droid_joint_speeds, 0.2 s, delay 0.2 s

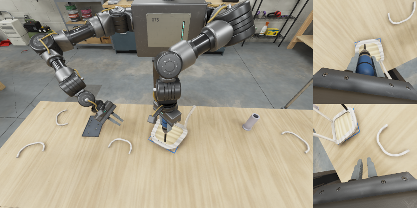R joints 80 58 -107 107 -37 11 -96, 474 -249 85, 6 61 -79, 81 -49 -32, 15. L joints 107 -6 -118 73 -65 25 -58, 564 -1 199, 0 0 -100, -75 -66 0, 35. Torso joints 734. Base. Camera 910 -15 713, -67 -5 -74, -5 100 -2

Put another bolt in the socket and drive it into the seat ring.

[0.13, -0.01, -0.11, -0.27, -0.55, -0.28, 0.30, 0.91, 0.00, 0.00, 0.00, 0.00, 0.00, 0.00, 0.00, 1.00, 0.000, 0.000, 0.000, 0.00]
